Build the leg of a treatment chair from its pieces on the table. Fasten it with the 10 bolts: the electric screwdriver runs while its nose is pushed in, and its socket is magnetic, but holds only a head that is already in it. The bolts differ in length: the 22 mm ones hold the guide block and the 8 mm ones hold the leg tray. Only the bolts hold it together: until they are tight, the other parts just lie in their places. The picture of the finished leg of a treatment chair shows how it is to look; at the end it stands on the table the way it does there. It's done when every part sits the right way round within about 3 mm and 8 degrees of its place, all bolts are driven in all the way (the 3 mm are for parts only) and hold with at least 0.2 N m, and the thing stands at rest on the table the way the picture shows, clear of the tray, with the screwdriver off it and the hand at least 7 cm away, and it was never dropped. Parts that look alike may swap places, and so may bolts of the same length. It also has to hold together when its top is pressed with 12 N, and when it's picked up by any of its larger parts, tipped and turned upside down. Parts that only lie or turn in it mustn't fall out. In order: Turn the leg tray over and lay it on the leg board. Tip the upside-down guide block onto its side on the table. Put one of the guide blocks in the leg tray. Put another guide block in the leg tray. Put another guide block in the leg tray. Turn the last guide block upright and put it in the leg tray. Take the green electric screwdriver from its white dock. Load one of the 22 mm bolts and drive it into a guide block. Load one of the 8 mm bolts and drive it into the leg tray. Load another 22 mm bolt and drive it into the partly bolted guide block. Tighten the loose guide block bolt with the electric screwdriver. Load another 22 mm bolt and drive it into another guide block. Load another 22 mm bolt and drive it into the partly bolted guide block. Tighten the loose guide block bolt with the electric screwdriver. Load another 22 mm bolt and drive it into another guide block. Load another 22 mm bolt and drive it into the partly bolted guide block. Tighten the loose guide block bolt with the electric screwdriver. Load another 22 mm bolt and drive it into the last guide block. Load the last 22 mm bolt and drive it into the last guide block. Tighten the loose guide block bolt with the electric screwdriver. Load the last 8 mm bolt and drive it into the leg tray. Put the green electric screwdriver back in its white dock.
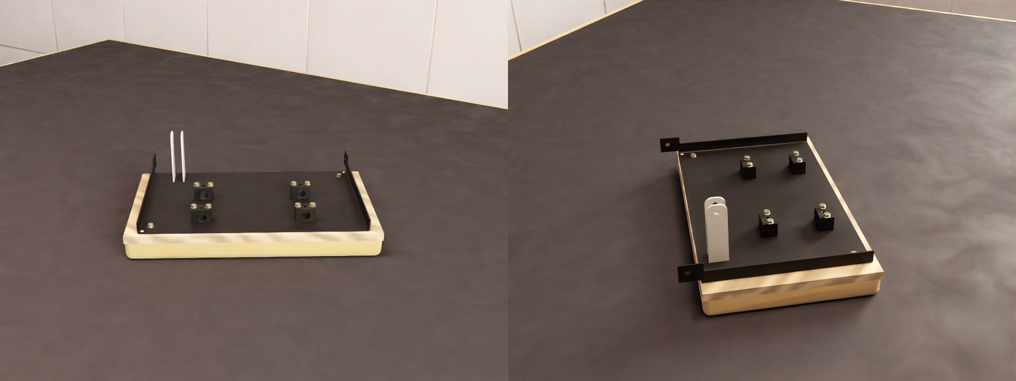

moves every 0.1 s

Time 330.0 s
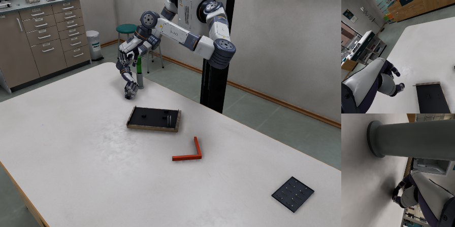C536 R434712581472564429593500464006t515533624i515564625m507544568r490540560l479540554e464667690 L450631521500600500597500523012t515472624i515434625m506456574r490460566l479461560e549610503

R500481500m500500497l500500498
R500474500m500500497r500501498l500501498
R500468500m500500497
R501468500l500501499
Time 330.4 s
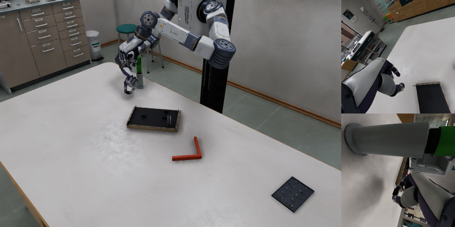C536 R434701581472564429593500464006t515533624i515564625m507544564r491541557l479541552e462666692 L450631521500600500597500523012t515472624i515434625m506456574r490460566l479461560e549610503

R500474500m500501498r499501499l500501499
R500484500
Ri502488497r499501499
R500498499r500501499l500501499
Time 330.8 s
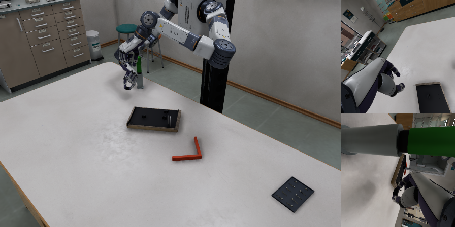C536 R434696581472565429593500464006t515533624i515564625m507545562r490541557l479541551e460664693 L450631521500600500597500523012t515472624i515434625m506456574r490460566l479461560e549610503

R500500500499500500500r500502499
hold
hold
hold
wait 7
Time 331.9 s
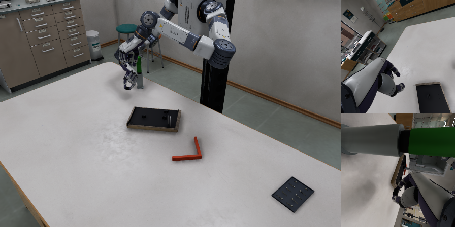C536 R434696581472564428593500464006t515533624i516564626m507545562r490543556l478542550e460665694 L450631521500600500597500523012t515472624i515434625m506456574r490460566l479461560e549610503

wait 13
R500499500501502498500
R499497502503505493500
R499495504506509487500
R498493506509514481500
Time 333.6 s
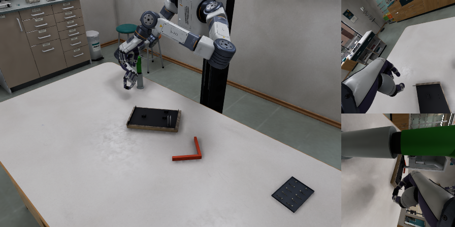C536 R434695582474569432591493458006t515533624i516564625m507545562r490543556l478542550e460664694 L450631521500600500597500523012t515472624i515434625m506456574r490460566l479461560e549610503

R498492506512517477500
R497492507512518475500
R497492507512518475500t501511497
R497493507512519475500
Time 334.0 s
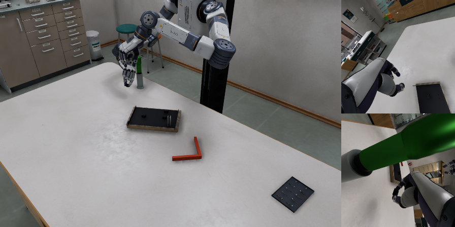C536 R433692585485585450573475436006t515533624i516564625m507545562r490543556l478542550e459663693 L450631521500600500597500523012t515472624i515434625m506456574r490460566l479461560e549610503

R497492507512519475500
R496493507512519475500
R495493507512518475500
R496494507513518475500
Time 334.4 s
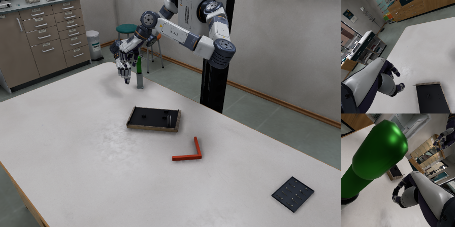C536 R432690588505594466544467416006t515533624i516563625m507545562r490543556l478542550e457662693 L450631521500600500597500523012t515472624i515434625m506456574r490460566l479461560e549610503

R496494507512518474500
R496494507512519475500
R495494508512519475500
R496494508513519475500
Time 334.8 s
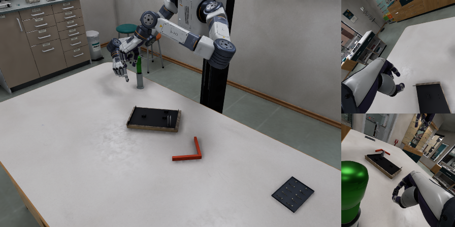C536 R432687592530593477511472404006t515533624i516563625m507545562r490543556l478542550e456661693 L450631521500600500597500523012t515472624i515434625m506456574r490460566l479461560e549610503

R496495509512519475500
R496495509512518475500
R496496508511517477500
R497497507509514481500
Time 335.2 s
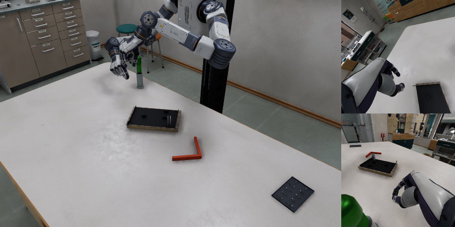C536 R431685595554582480480490402006t515533624i516563625m507545562r490543556l478542550e455661694 L450631521500600500597500523012t515472624i515434625m506456574r490460566l479461560e549610503

R498498505506509487500
R499499502503504494500
hold
hold
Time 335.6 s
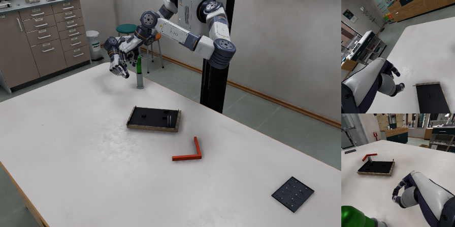C536 R431684596562576480471498404006t515533624i516563625m507545562r490543556l478542550e455661694 L450631521500600500597500523012t515472624i515434625m506456574r490460566l479461560e549610503

hold
R501500500500500500500
B502497505
B505489518
B509479535
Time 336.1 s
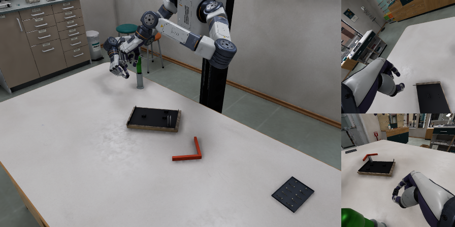C536 R431684595562576481472498404006t515533624i516563625m507545562r490543556l478542550e453661693 L451631521500600500597500524012t515472624i515434625m506456574r490460566l479461560e550610504

B513470550
B515462561
B514457567
B513455570
